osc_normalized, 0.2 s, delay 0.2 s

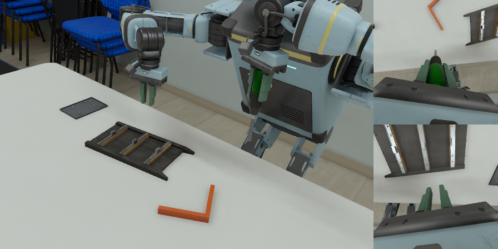R 395 -300 883, 0 -1 -100, 28 -96 1, 19. L 410 91 1056, 0 0 -100, -32 -95 0, 31. Base. Camera 1227 488 1461, -69 -52 -50, -63 77 8

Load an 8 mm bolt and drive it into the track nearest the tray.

[0.000, 0.000, 0.000, 0.000, 0.000, 0.000, 0.66, 0.000, 0.000, 0.000, 0.000, 0.000, 0.000, 1.00, -0.009, -0.217, 0.000]
